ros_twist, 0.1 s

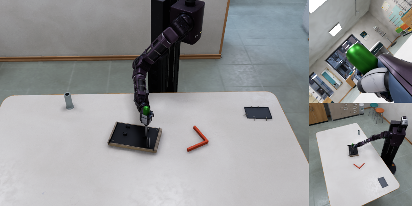R 215 -660 199, 98 -15 9, -16 -98 13, 0, tips 29 54 86, 17 31 58, 5 29 58, -8 26 54, -18 25 52. Base. Camera 819 -1646 1328, -39 64 -66, 85 53 1

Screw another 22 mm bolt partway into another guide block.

twist: {linear: {x: 0.000, y: 0.000, z: 0.000}, angular: {x: 0.00, y: 0.00, z: 0.00}}
gripper: {position: 0.000}
thumb: {thumb_x: 0.000, thumb_y: 0.000, thumb_z: 0.000}
index: {index_x: 0.000, index_y: 0.000, index_z: 0.000}
middle: {middle_x: 0.000, middle_y: 0.000, middle_z: 0.000}
ring: {ring_x: 0.000, ring_y: 0.000, ring_z: 0.000}
little: {little_x: 0.000, little_y: 0.000, little_z: 0.000}
cmd_vel: {linear: {x: 0.000, y: 0.000}, angular: {z: 0.00}}
